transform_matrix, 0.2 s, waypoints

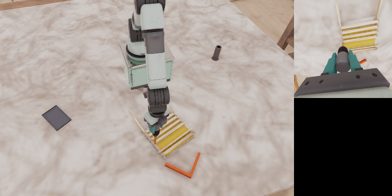R 449 -97 193, -1 1 -100, -36 93 1, 36. Camera 901 -280 1010, -59 19 -78, 30 95 0
matrix: -0.934 -0.357 -0.014 0.449 -0.357 0.934 0.006 -0.097 0.011 0.011 -1.000 0.193; gripper: 0.036

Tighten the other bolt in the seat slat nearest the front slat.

matrix: -0.934 -0.357 -0.008 0.449 -0.357 0.934 0.000 -0.095 0.008 0.002 -1.000 0.196; gripper: 0.000
